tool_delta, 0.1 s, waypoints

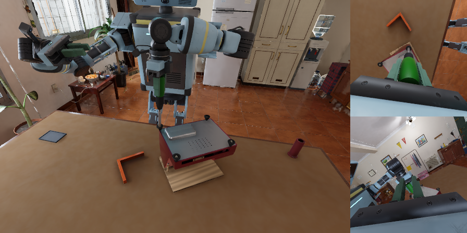R -288 128 568, 97 -10 -21, -17 34 -93, 18. L -49 276 597, -2 100 -2, 36 2 93, 38. Base. Camera 649, 2 55 83, 100 -3 0

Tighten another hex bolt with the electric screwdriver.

R500500500 L500501493498500500462
